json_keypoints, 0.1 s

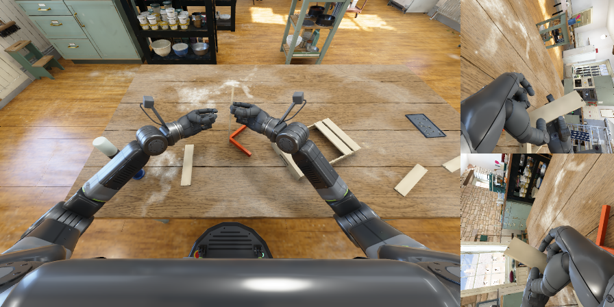R 501 5 985, 17 96 20, 88 -5 -48, 19, tips 16 23 106, 17 71 107, 6 45 63, -10 43 56, -22 42 51. L 490 40 962, 11 -98 14, -88 -3 47, 30, tips 15 -16 107, 16 -78 107, 6 -44 74, -10 -40 66, -22 -39 60. Base. Head 0 53. Camera 103 1 1324, 53 0 -85, 0 -100 0
{"right": {"points": [480.7, -111.2, 960.9, 483.7, 5.7, 994.4, 518.3, 3.6, 975.6], "thumb": [16.2, 23.3, 106.5], "index": [16.8, 70.6, 107.3], "middle": [6.1, 44.9, 62.5], "ring": [-9.8, 42.8, 55.9], "little": [-21.5, 41.7, 51.1]}, "left": {"points": [476.8, 158.1, 944.4, 467.8, 39.3, 973.6, 511.9, 40.7, 949.9], "thumb": [15.4, -15.7, 107.2], "index": [16.0, -77.6, 107.3], "middle": [6.0, -44.0, 73.6], "ring": [-10.0, -40.3, 65.9], "little": [-21.7, -38.8, 59.8]}, "base": [0.0, 0.0, 0.000], "head": [0.001, 0.931]}

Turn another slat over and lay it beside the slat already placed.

{"right": {"points": [481.8, -114.5, 962.0, 491.5, 2.3, 990.8, 512.9, 0.8, 979.0], "thumb": [16.4, 31.3, 104.2], "index": [17.9, 62.5, 104.2], "middle": [6.1, 44.9, 62.4], "ring": [-9.9, 42.6, 55.8], "little": [-21.0, 40.8, 51.7]}, "left": {"points": [476.8, 158.1, 944.5, 467.5, 39.3, 973.7, 512.2, 40.8, 949.8], "index": [15.7, -77.6, 107.2], "middle": [6.1, -44.1, 73.7], "ring": [-10.0, -40.2, 66.0], "little": [-21.5, -38.9, 59.9]}, "base": [0.0, 0.1, 0.000]}
